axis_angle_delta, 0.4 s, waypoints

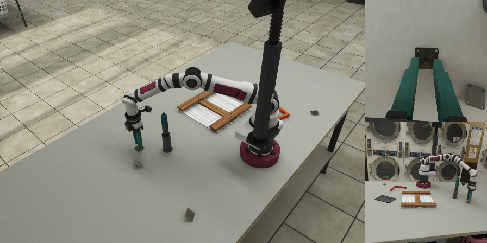R 444 321 33, 0 0 -100, -99 17 0, 20. Camera -442 906 975, 55 -55 -62, -73 -68 -5

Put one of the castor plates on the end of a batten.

position: 0.0 0.2 -1.8; rotation: 0.57 -0.74 0.36 0.1
